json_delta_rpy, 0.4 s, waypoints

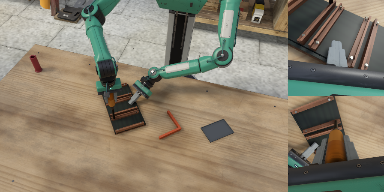R 744 -181 188, 1 1 -100, 51 -86 0, 33. L 615 -129 30, 73 -46 -51, -54 -84 0, 0. Base. Camera 1411 192 1122, -61 -19 -77, -30 95 0

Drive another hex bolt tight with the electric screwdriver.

{"right": {"position": {"x": 0.3, "y": -0.6, "z": -6.1}, "rotation": {"roll": 0.0, "pitch": 0.3, "yaw": 0.0}, "grip": 0.21}, "left": {"position": {"x": -0.6, "y": 1.6, "z": -10.7}, "rotation": {"roll": 0.8, "pitch": 1.1, "yaw": 0.1}, "grip": 0.03}}
